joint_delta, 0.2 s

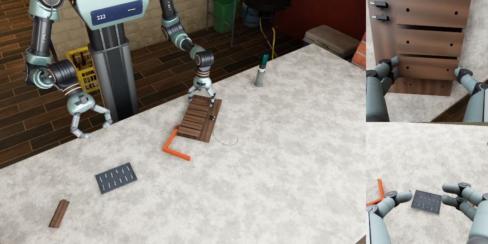R joints 3 27 123 27 -77 96, 549 -285 264, 69 13 -71, 18 -98 0, 47, tips 0 -33 130, 12 32 131, -12 32 131. L joints -13 14 108 19 -88 46, 375 274 24, 11 -10 -99, -75 -66 -2, 91, tips 0 56 145, 12 -52 146, -12 -52 146. Torso joints 780. Base. Camera 1256 -387 964, -60 38 -70, 53 85 0

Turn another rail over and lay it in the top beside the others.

R501498500499498499500i500500500m500501500 L495529495558519507485t500487500i500510500m500510500 B500500500
